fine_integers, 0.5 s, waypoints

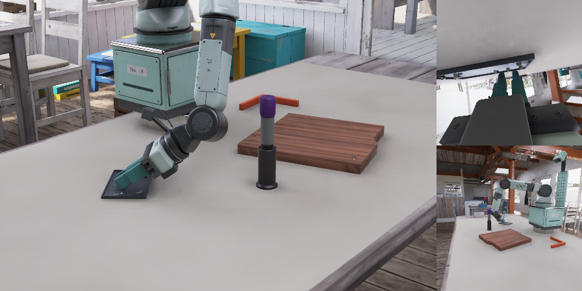R 266 -424 29, -64 -52 -56, 63 -77 0, 13. Camera 1287 -1265 583, -62 70 -34, 75 66 -1
26581,-42394,2874,23793,8503,-12648,1305

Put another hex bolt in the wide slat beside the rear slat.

26516,-42626,1983,23710,8627,-12610,1305
